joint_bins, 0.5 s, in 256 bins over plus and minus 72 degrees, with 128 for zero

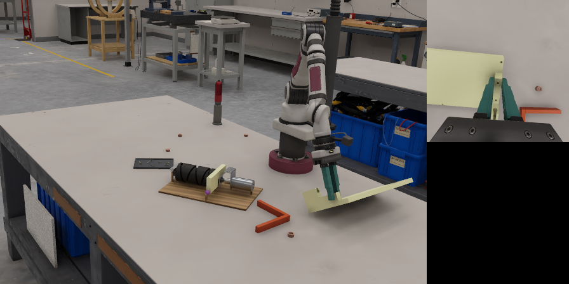R joints -54 34 108 30 25 105, 230 412 96, 1 40 -92, 100 1 2, 15. Camera 1306 1280 699, -56 -77 -32, -81 58 4

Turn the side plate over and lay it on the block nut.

144 120 155 221 136 19 1
